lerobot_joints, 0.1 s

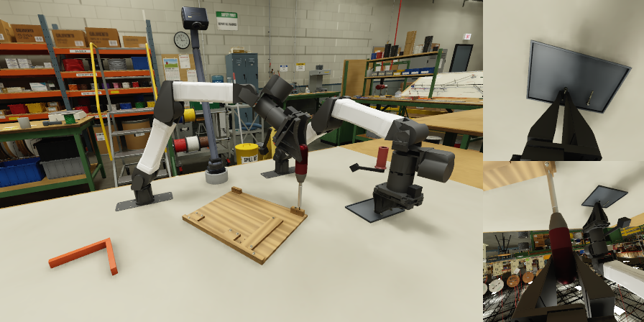R joints 60 30 64 34 116 19, 397 152 957, 74 39 -55, -47 88 0, 35. L joints -9 53 51 75 90 -7, 494 376 777, 0 0 -100, -4 100 0, 10. Camera 891 -222 1161, -88 34 -33, 38 93 -5
{"right_j1.pos": 59.6, "right_j2.pos": 30.4, "right_j3.pos": 64.0, "right_j4.pos": 33.7, "right_j5.pos": 116.2, "right_j6.pos": 18.9, "right_grip.pos": 46, "left_j1.pos": -9.2, "left_j2.pos": 52.9, "left_j3.pos": 51.5, "left_j4.pos": 75.4, "left_j5.pos": 90.2, "left_j6.pos": -6.8, "left_grip.pos": 14}

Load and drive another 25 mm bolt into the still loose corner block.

{"right_j1.pos": 59.6, "right_j2.pos": 30.1, "right_j3.pos": 65.3, "right_j4.pos": 32.3, "right_j5.pos": 116.2, "right_j6.pos": 18.9, "right_grip.pos": 33, "left_j1.pos": -9.2, "left_j2.pos": 52.9, "left_j3.pos": 51.9, "left_j4.pos": 75.1, "left_j5.pos": 90.2, "left_j6.pos": -6.8, "left_grip.pos": 14}
